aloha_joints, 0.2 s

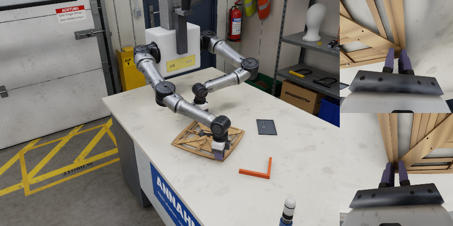R joints 76 13 -88 38 -98 78 -9, 701 -173 26, 0 0 -100, -57 82 0, 14. L joints 76 10 -104 110 72 -80 17, 356 -48 26, 0 0 -100, -100 -6 0, 14. Torso joints 263. Base. Camera 1524 -851 896, -77 40 -51, 49 87 -6
[1.331, 0.175, -1.809, 1.924, 1.248, -1.392, 0.291, 0.15, 1.321, 0.221, -1.536, 0.665, -1.709, 1.365, -0.156, 0.15, 0.263, 0.000, 0.000, 0.000]

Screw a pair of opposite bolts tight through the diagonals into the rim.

[1.296, 0.185, -1.765, 1.930, 1.228, -1.439, 0.777, 0.15, 1.329, 0.221, -1.546, 0.665, -1.696, 1.367, -0.645, 0.15, 0.259, 0.000, 0.000, 0.000]
